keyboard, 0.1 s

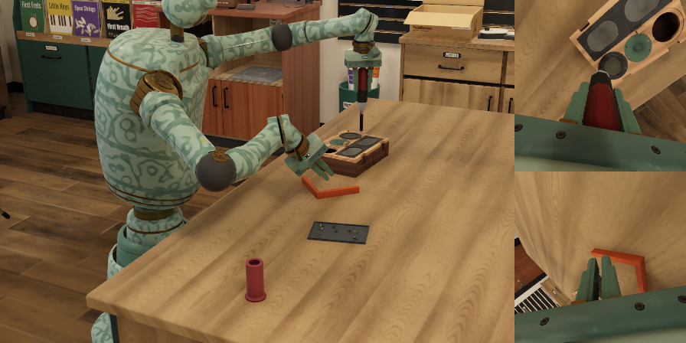R 168 759 1839, 62 73 30, -73 67 -14, 6. L 319 632 2251, 0 100 0, -100 0 -6, 31. Base. Camera 855, -1 38 93, 100 3 0

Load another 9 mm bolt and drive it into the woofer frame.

R> d1 f1 s11 i3 e6 j5 z2 L> f1 x13
